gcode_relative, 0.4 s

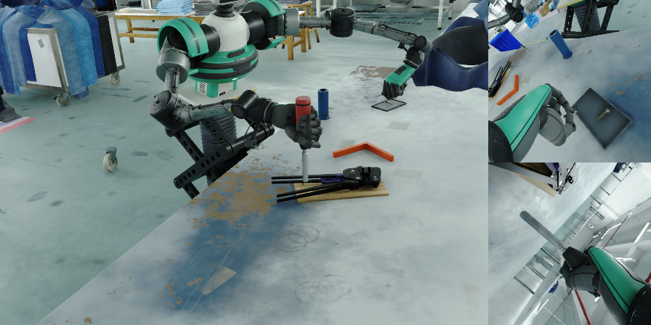R 787 -380 222, 92 -38 -10, 36 91 -19, 0, tips 37 65 102, 19 34 73, 5 33 73, -9 28 70, -21 27 69. L 530 402 42, -5 10 -99, 42 90 7, 0, tips 18 -40 106, 19 -54 108, 7 -45 63, -10 -43 56, -22 -41 51. Base. Camera 1503 -1265 720, -67 61 -43, 70 71 -9

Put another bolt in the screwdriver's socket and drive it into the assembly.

T2 G91 G1 X28.4 Y-34.8 Z6.5 A2.7 B5.1 C15.5 S0.0
